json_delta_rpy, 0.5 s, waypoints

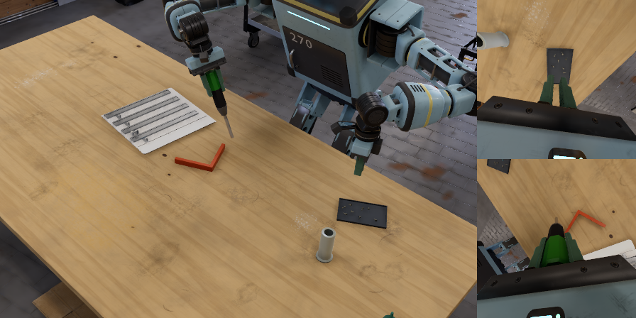R 495 -79 1021, -6 38 -92, 90 -37 -22, 33. L 408 410 943, 0 0 -100, -94 -34 1, 12. Base. Camera 1605 1013 2036, -58 -51 -64, -68 73 3

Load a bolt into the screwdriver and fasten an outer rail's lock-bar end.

{"right": {"position": {"x": -1.3, "y": -179.3, "z": -26.2}, "rotation": {"roll": 16.3, "pitch": 10.9, "yaw": -23.1}, "grip": 0.00}, "left": {"position": {"x": -32.6, "y": 31.3, "z": -32.7}, "rotation": {"roll": -0.1, "pitch": -0.1, "yaw": 0.1}, "grip": 0.08}, "base": {"forward": 0.1, "left": 0.1, "turn_left": 0.0}}
